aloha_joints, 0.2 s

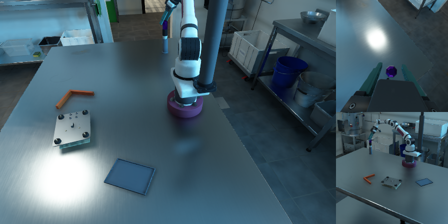R joints 102 54 47 7 79 -92, -14 -606 211, 38 -32 -87, -65 -76 0, 56. Camera 218 646 588, -15 -72 -68, -98 20 0
[1.772, 0.935, 0.826, 0.114, 1.370, -1.609, 0.70]

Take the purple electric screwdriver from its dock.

[1.771, 0.949, 0.913, 0.176, 1.252, -1.607, 0.70]
